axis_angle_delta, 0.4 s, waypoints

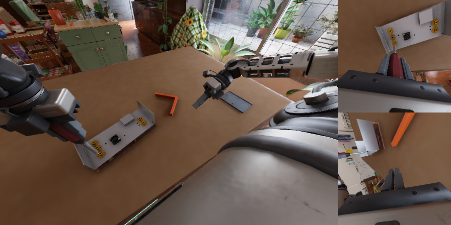R 329 -331 83, 5 78 -62, 15 -62 -77, 5. L 357 86 190, 0 -1 -100, -33 -94 0, 28. Base. Head -33 50. Camera 105 -42 445, 54 -35 -77, -55 -84 0

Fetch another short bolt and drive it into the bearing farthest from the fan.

right position: -1.3 -10.4 -0.8; rotation: -0.28 0.74 -0.61 40.8; gripper: 0.7
left position: 0.3 1.0 -1.3; rotation: 0.97 0.26 0.00 0.2; gripper: 0.0
base: 0.0 0.0 0.0
head: 0.1 -0.1
